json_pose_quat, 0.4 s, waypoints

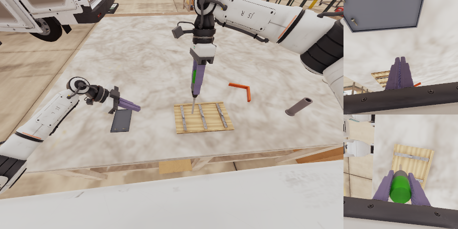R 488 -143 222, -24 2 -97, 97 -2 -24, 37. L 531 135 68, 12 -64 -76, 99 10 6, 2. Base. Camera 141 -8 554, 56 -6 -82, -11 -99 0
{"right": {"position": [0.488, -0.143, 0.222], "rotation": [0.093, -0.708, -0.695, 0.078], "gripper": 0.037}, "left": {"position": [0.531, 0.135, 0.068], "rotation": [0.279, 0.635, 0.689, -0.211], "gripper": 0.002}, "base": [0.000, 0.000, 0.000]}

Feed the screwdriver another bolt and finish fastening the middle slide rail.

{"right": {"position": [0.497, -0.064, 0.272], "rotation": [0.040, -0.712, -0.701, 0.019], "gripper": 0.027}, "left": {"position": [0.512, 0.047, 0.098], "rotation": [0.472, 0.509, 0.623, -0.360], "gripper": 0.000}}
